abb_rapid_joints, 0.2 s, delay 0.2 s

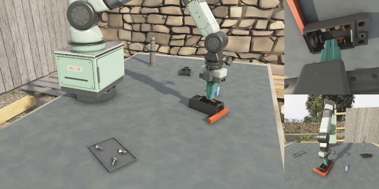R joints -18 59 -16 89 25 35 102, 535 39 68, 0 1 -100, -92 40 0, 0. Camera 638 -919 476, -36 84 -40, 92 39 -1
MoveAbsJ [-17.8,59.3,-16.0,88.9,25.5,35.0,102.0], vmax, fine, tool0;
g_MoveTo 0.3;

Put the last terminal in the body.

MoveAbsJ [-17.4,60.5,-15.5,88.6,25.9,34.0,101.5], vmax, fine, tool0;
g_MoveTo 0.1;
